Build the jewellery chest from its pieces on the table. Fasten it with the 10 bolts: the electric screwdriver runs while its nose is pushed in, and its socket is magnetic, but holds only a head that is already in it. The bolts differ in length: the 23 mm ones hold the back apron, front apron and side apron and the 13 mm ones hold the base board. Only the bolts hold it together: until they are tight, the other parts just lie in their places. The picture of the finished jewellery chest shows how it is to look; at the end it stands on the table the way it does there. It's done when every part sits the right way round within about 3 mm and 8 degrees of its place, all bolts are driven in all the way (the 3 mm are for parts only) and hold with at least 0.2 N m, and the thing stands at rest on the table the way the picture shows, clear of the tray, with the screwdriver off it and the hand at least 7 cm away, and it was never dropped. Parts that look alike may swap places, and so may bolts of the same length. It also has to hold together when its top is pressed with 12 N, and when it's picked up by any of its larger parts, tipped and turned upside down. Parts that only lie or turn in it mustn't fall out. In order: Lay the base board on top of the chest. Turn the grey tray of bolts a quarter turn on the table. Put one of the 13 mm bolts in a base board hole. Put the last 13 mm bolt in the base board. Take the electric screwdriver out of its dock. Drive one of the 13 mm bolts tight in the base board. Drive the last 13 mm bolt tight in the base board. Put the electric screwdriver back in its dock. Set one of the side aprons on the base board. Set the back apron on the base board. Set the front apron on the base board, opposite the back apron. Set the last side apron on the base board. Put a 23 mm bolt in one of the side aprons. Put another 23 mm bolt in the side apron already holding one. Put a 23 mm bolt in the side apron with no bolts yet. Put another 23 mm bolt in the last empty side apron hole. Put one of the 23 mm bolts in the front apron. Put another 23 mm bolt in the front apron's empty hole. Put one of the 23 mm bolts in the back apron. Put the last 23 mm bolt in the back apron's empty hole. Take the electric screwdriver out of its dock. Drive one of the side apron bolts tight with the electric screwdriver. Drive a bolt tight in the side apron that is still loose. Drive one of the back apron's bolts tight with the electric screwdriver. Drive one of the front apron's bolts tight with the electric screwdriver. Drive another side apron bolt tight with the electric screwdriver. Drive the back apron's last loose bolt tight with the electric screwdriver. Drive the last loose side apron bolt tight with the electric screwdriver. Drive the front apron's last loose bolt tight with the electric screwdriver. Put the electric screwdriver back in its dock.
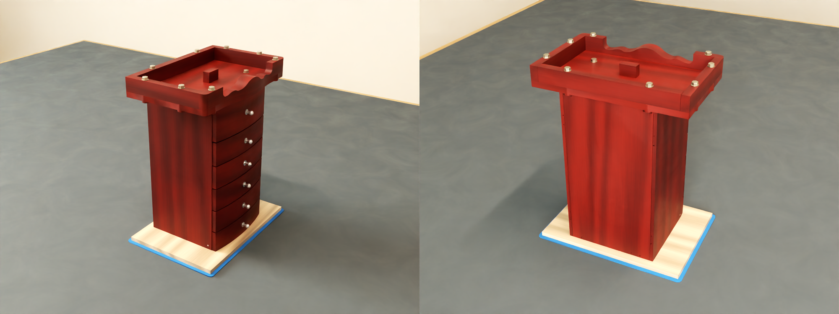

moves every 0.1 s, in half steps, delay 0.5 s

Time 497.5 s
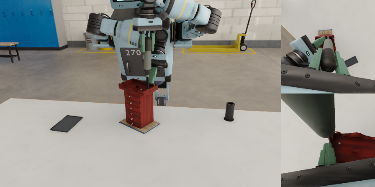C523 R506586485478578441406499535000e445527534 L503550483496600498412496452032e572525510

R492506536503448497500 L518494567e543460528
R490502534498448496500 L520492561
R492500533494450495500 L516498544
R492504533493450493500 L511510523
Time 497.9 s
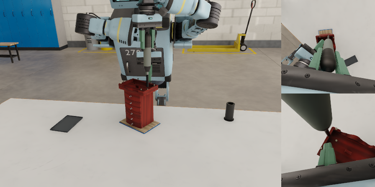C523 R504585491499583445400499501000e430526534 L503545484497600498412496452032e572518512

R493506526490454493500 L506514511
R497510519490462493500 L504512504e509500502
R501516511493472496500
R502518504494482497500 L500500500
